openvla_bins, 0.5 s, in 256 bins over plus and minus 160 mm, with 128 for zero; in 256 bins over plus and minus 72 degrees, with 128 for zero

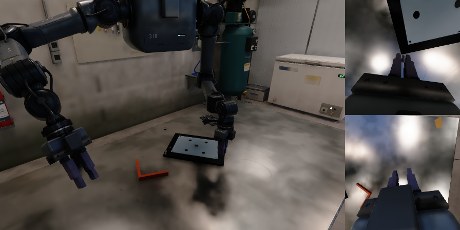R -214 159 504, 47 88 6, -54 35 -77, 26. L 227 165 923, 1 91 41, 64 -32 70, 13. Base. Camera 608, -1 -92 -40

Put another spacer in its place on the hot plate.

128 128 128 128 128 128 70 129 146 137 128 128 128 0 128 128 128
